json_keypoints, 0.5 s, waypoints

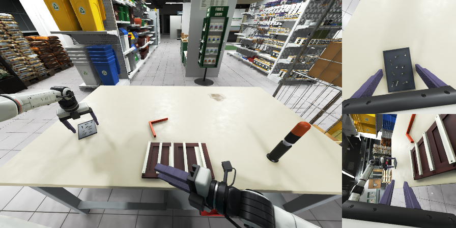R 323 109 128, 21 93 -29, -11 -28 -95, 30. L 501 674 23, 14 16 -98, 77 -64 0, 112. Base. Head 16 38. Camera 153 24 522, 76 22 -61, 28 -96 0
{"right": {"points": [297.6, -2.9, 163.2, 325.8, 115.9, 152.0, 320.4, 101.9, 103.8]}, "left": {"points": [485.1, 655.5, 140.2, 552.2, 631.9, 23.0, 450.5, 716.7, 22.5]}, "base": [0.0, 0.0, 0.000], "head": [0.279, 0.662]}

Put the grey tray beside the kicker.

{"right": {"points": [298.0, -2.8, 163.8, 325.9, 116.0, 151.9, 320.5, 101.7, 103.8]}, "left": {"points": [484.9, 655.2, 132.2, 535.9, 644.4, 14.7, 464.9, 703.7, 14.8]}}
